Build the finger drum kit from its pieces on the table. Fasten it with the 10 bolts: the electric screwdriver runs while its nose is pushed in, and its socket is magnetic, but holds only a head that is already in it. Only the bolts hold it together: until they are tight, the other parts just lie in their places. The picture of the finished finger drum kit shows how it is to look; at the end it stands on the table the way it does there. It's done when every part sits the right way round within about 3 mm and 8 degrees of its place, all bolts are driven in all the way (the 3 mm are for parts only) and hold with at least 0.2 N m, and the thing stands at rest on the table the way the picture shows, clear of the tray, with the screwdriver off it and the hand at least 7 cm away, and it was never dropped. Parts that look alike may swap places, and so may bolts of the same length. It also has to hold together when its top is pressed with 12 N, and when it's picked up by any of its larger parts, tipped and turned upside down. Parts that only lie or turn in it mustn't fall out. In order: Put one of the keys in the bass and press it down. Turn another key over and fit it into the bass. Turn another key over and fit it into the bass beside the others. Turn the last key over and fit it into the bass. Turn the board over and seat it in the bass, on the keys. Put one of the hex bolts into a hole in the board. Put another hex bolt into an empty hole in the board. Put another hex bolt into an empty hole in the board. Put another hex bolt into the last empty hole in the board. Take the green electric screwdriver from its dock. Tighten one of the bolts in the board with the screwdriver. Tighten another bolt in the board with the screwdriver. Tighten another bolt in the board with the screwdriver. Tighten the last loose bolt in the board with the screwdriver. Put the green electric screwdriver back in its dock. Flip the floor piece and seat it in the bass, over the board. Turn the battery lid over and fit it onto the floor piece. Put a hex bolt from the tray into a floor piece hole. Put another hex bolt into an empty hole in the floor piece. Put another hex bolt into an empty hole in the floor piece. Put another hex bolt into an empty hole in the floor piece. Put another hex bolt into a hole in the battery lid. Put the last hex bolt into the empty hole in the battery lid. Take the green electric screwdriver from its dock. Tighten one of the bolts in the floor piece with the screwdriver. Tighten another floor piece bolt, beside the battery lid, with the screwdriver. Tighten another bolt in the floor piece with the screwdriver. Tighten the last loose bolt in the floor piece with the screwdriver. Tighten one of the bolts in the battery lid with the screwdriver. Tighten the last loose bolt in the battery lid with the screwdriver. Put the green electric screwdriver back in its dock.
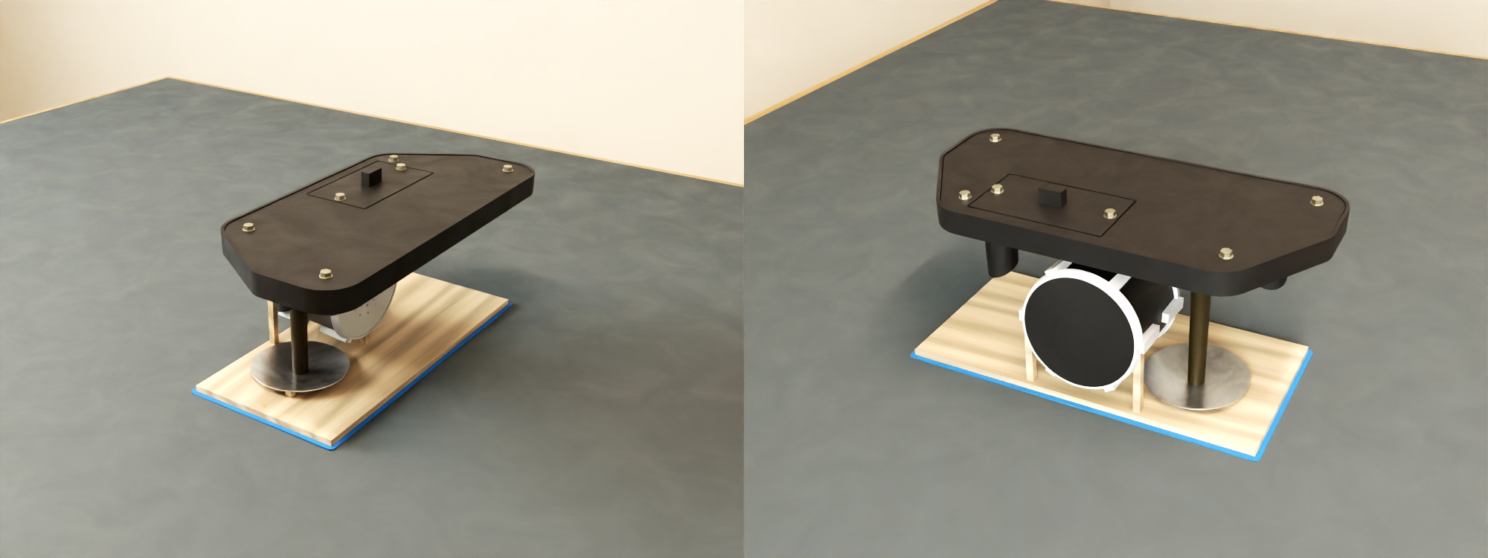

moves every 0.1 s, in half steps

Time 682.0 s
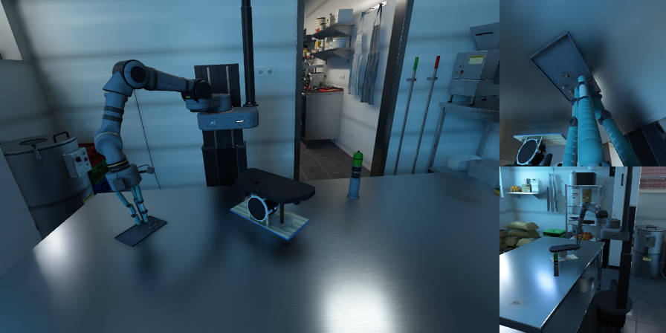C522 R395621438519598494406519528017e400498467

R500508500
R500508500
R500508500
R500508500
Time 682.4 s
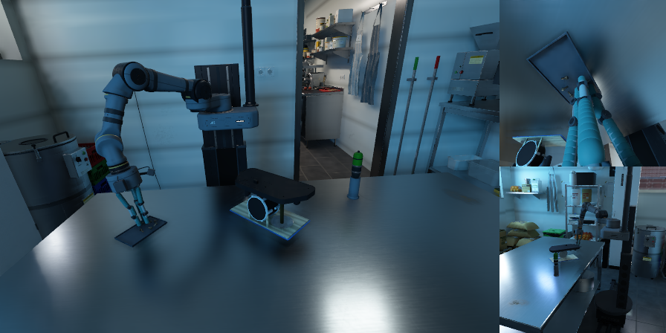C522 R394622438519598494406519528017e399500467

R500508500
R500508500
R500500500
hold
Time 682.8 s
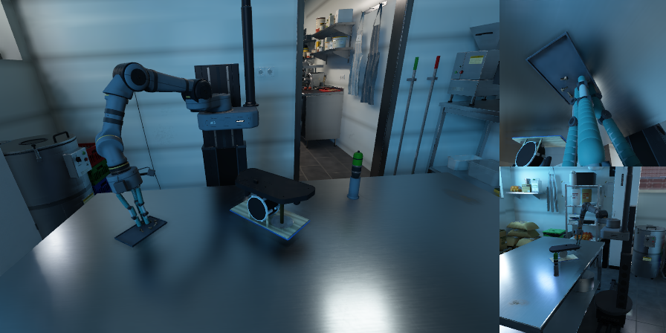C522 R394623438519598494406519528017e399500467

hold
hold
hold
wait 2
R500500500500500500490
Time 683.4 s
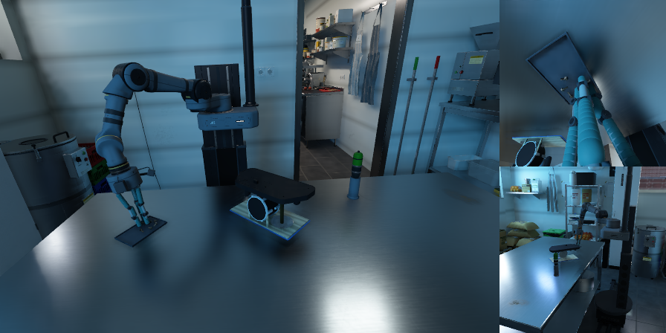C522 R395623438519598494406519528017e399500467

hold
R500502500
hold
hold
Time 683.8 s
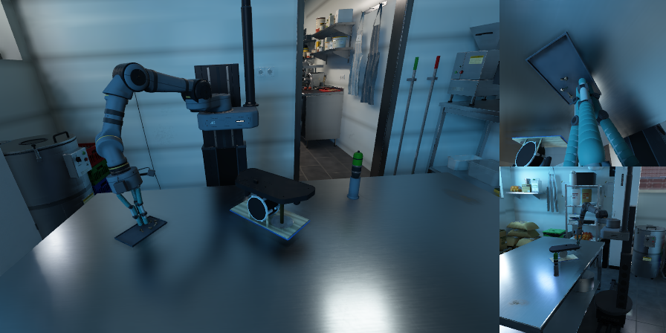C522 R394623438519598494406519528007e399500467

R500500500500500502497
hold
R500500500500500500500
hold
